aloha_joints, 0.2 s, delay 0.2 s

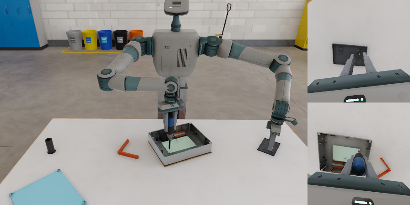R joints 78 23 -88 107 -101 91 60, 542 -45 189, 0 0 -100, 40 -92 0, 37. L joints 60 73 -89 94 78 -63 89, 497 554 36, 0 0 -100, 91 -41 0, 34. Torso joints 774. Base. Camera 1604 -110 896, -89 -2 -46, -2 100 -1
[1.051, 1.276, -1.547, 1.638, 1.367, -1.107, 1.549, 0.27, 1.369, 0.406, -1.530, 1.876, -1.766, 1.585, 1.054, 0.29, 0.774, 0.000, 0.000, 0.000]

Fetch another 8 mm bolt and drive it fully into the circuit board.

[1.050, 1.277, -1.547, 1.639, 1.367, -1.106, 1.549, 0.27, 1.354, 0.401, -1.540, 1.859, -1.785, 1.571, 1.044, 0.00, 0.775, 0.000, 0.000, 0.000]
